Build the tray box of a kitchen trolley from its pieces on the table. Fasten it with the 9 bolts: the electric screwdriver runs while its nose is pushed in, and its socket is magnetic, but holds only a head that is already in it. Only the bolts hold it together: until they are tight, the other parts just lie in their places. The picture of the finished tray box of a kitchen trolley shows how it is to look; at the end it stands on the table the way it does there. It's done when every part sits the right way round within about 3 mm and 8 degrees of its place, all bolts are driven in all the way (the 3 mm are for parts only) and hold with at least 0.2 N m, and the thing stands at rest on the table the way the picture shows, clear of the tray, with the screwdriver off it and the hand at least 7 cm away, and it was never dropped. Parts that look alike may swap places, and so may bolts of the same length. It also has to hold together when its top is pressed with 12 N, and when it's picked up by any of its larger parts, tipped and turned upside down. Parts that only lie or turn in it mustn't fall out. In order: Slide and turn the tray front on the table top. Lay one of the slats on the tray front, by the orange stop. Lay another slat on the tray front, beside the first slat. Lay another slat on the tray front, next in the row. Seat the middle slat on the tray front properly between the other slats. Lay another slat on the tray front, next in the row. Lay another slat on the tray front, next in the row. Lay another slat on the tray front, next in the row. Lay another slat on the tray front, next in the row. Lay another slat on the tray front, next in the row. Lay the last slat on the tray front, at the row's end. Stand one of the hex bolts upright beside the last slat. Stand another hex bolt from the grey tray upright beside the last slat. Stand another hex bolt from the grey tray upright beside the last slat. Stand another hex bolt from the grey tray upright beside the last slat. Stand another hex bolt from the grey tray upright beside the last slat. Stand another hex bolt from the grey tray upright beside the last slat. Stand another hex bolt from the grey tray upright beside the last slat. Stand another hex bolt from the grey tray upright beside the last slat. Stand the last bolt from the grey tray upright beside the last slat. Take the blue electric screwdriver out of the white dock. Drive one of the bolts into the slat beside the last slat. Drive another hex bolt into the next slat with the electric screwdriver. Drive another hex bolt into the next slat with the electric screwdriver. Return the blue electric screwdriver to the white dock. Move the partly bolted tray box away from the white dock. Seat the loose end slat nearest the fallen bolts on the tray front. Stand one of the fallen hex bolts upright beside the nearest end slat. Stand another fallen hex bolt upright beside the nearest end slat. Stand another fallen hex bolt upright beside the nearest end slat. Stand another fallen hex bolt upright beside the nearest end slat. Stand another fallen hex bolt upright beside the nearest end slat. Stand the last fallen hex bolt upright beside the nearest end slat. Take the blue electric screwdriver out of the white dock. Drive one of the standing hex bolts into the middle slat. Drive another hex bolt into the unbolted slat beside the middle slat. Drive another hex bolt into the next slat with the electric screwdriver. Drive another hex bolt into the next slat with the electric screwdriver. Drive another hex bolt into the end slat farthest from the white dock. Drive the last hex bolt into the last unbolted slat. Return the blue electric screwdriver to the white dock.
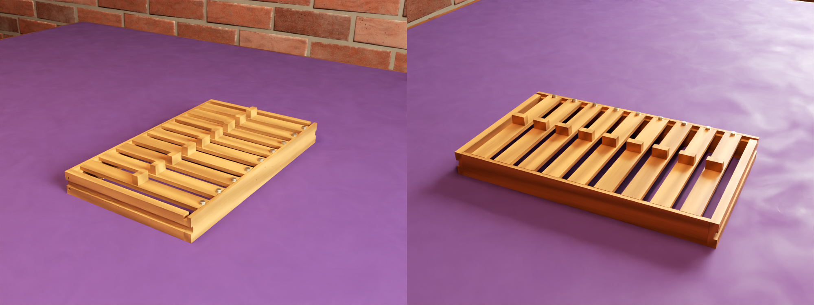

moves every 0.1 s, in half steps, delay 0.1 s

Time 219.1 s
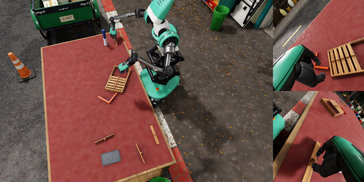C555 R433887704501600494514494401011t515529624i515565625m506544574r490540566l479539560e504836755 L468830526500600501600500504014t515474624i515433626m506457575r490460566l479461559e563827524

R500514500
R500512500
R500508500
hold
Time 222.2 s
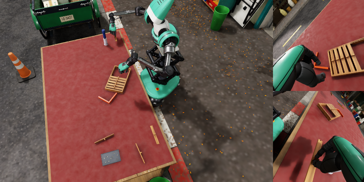C555 R433873704501600494514494401000t515537625i516555626m507544565r490542558l479541552e504832757 L468830526500600501600500504014t515474624i515433626m506457575r490460566l479461559e563827524

hold
hold
hold
hold
hold
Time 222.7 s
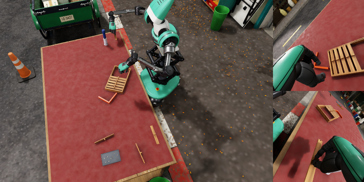C555 R433869704501600494514494401000t515537625i516555626m507544565r490542557l478541552e503830757 L468830526500600501600500504014t515474624i515433626m506457575r490460566l479461559e563827524

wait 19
B500503500
B500509500
B500516500
R501496495 B500522500
B500529500
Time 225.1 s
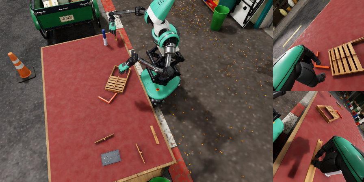C555 R434870701501600494514494401000t515537625i516555626m507544565r490542557l478541552e504830754 L469830524500600500600500504014t515474624i515433626m506457575r490460566l479461559e564827520

B500535501
Ri501493498 B499540501
B499544500
Rt502509497 B500549500
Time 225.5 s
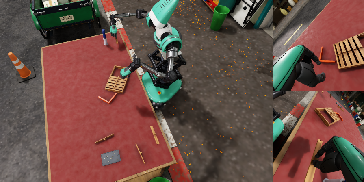C555 R438870687501600494515494401000t515537625i516555626m507544565r490542557l478541552e508830740 L473830509500600501600500504014t515474624i515433626m506457575r490460566l479461559e569827507

Ri501492497 B500554501
B500558501
B500561501
B499563501
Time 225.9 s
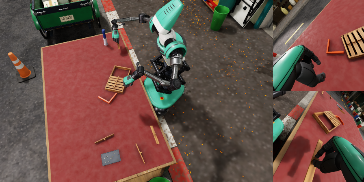C555 R445869665501600494515494401000t515538624i516556626m507544565r490542557l478541552e515830718 L481830487500600501600500504014t515474624i515433626m506457575r490460566l479461559e576827485

B499564500
B500565500
B500566501
Rt501508498 B499566501
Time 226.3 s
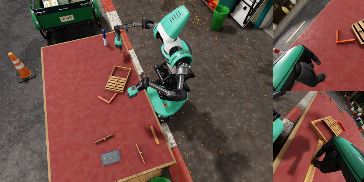C555 R454869638501600494515494401000t515538624i516556626m507544565r490542557l478541552e524830691 L490830461500600501600500504014t515474624i515433626m506457575r490460566l479461559e585827458

B499564501
B500562501
B500560501
B500558500
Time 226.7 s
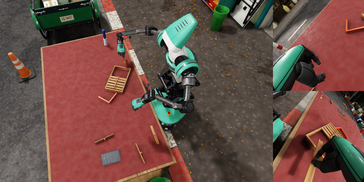C555 R462869611501600494515494401000t515537625i516556626m507544565r490542557l478541552e532830665 L499830433500600501600500505014t515474624i515433626m506457575r490460566l479461559e594827432

B499554500
B499550501
B500545501
B500539500
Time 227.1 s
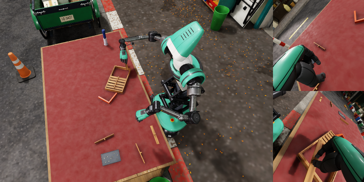C555 R470869588501600494515494401000t515537625i516556626m507544565r490542557l478541552e539830642 L506830410500600501600500505014t515474624i515433626m506457575r490460566l479461559e602827409

B500534500
B500528500
B500522500
B500515501
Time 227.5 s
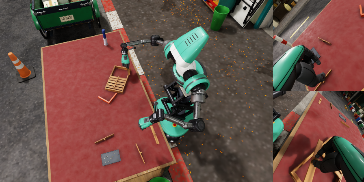C555 R474869574501600494515494401000t515537625i516556626m507544565r490542557l478541552e544830628 L511830396500600501600500505014t515474624i515433626m506457575r490460566l479461559e606827395

R499500503498500501500i501492498 B500509500
hold
hold
hold
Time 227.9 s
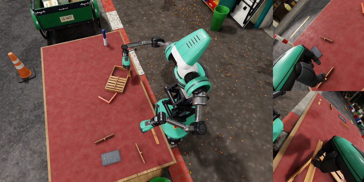C555 R476869569501600494515494401000t515537625i516556626m507544565r490542557l478541552e546830623 L512830392500600501600500505014t515474624i515433626m506457575r490460566l479461559e608827391

hold
hold
Rt500508497
hold
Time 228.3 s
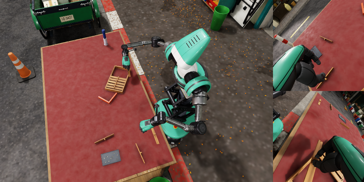C555 R476869570501600494515494401000t515537625i516556626m507544565r490542557l478541552e546830624 L512830392500600501600500505014t515474624i515433626m506457575r490460566l479461559e608827391

hold
hold
hold
hold
R500500500500502500500
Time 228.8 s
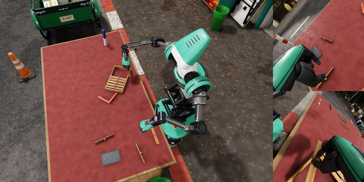C555 R476869570501600494515494401000t515537624i516556626m507544565r490542557l478541552e546830624 L512830392500600501600500505014t515474624i515433626m506457575r490460566l479461559e608827391

R497500499500506500500t501508497
R495498499500512500500
R492498498500518500500
R489500497500526500500
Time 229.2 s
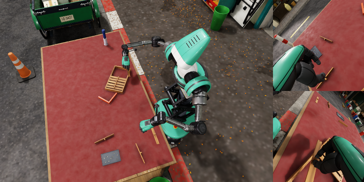C555 R475869569500600494509494401000t515537624i516556626m507544565r490542557l478541552e546830624 L512830392500600501600500505014t515474624i515433626m506457575r490460566l479461559e608827391

R488500495500532500500
R486500496500534500500
R485500497498534501500
R485500497499536503500
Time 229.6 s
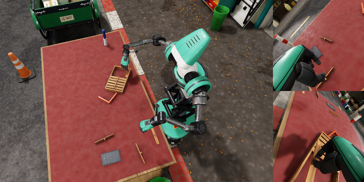C555 R472869569499600494485494401000t515537624i516555626m507544565r490542557l478541552e549828627 L512830392500600501600500505014t515474624i515433626m506457575r490460566l479461559e608827391

R486500496501536502500
R486500496500534500500
R485500495500534500500
R485500495500536500500
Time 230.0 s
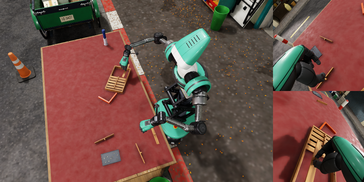C555 R468870568497600494457494410000t515537624i516555626m507544565r490542557l478541552e552823630 L512830392500600501600500505014t515474624i515433626m506457575r490460566l479461559e608827391

R486500496500536500500t502508498
R486498496498534501500
R484500496499534503500
R484500496501536502500
